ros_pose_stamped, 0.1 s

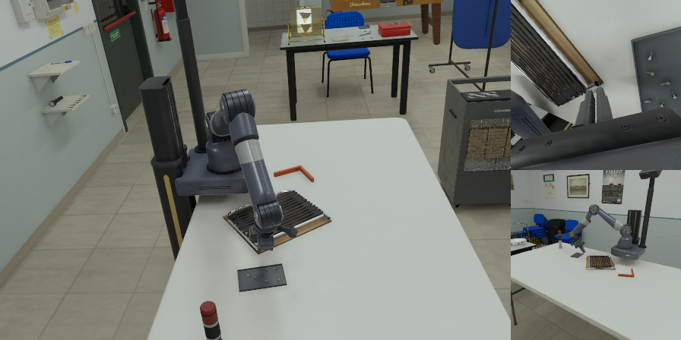R 221 -390 65, -21 50 -84, 12 -84 -53, 6. Base. Camera 399 -1564 986, -13 87 -48, 99 9 -10
pose: {position: {x: 0.2207, y: -0.3897, z: 0.0652}, orientation: {x: -0.955, y: -0.088, z: 0.084, w: 0.270}}
gripper: {position: 0.0061}
base: {forward: 0.0000, left: 0.0000, turn_left: 0.000}

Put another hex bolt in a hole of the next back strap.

pose: {position: {x: 0.2000, y: -0.3575, z: 0.0648}, orientation: {x: -0.949, y: -0.157, z: -0.033, w: 0.272}}
gripper: {position: 0.0003}
base: {forward: 0.0001, left: 0.0001, turn_left: 0.000}
